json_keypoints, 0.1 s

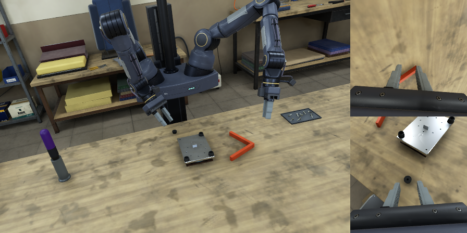R 349 -115 58, 50 41 -76, 63 -78 -1, 36. L 554 277 103, 29 -25 -92, 91 -21 35, 30. Base. Camera 1398 -246 688, -85 14 -50, 23 97 -12
{"right": {"points": [289.3, -164.3, 150.1, 331.4, -93.4, 58.5, 366.8, -136.8, 58.2]}, "left": {"points": [518.9, 307.3, 214.1, 576.9, 271.9, 112.0, 531.0, 282.7, 94.6]}, "base": [0.0, 0.0, 0.000]}

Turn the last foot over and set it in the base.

{"right": {"points": [288.9, -163.3, 137.4, 331.2, -91.2, 46.9, 367.0, -134.2, 46.7]}, "left": {"points": [517.8, 336.7, 221.1, 569.6, 302.6, 115.3, 525.5, 321.1, 99.7]}, "base": [0.1, 0.0, 0.000]}
